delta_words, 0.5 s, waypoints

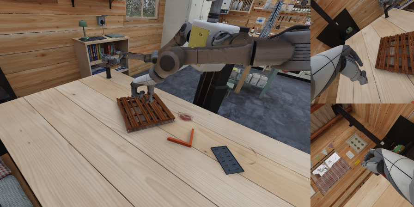R -365 415 1178, 8 -12 -99, -94 -35 -4, 0, tips 25 84 119, 25 93 111, 6 56 86, -13 52 84. L -24 348 513, 1 100 0, 90 -1 -43, 7, tips 17 -34 122, 18 -68 123, 7 -47 80, -11 -43 71. Base. Camera 605, 5 57 82, 100 -9 0

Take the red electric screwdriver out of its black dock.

R up 26 away 1 tipaway 0 open 1t503512489i500488496m500499497r500499497 L right 0 close 1t500499500m500500500r500500500 B500500500
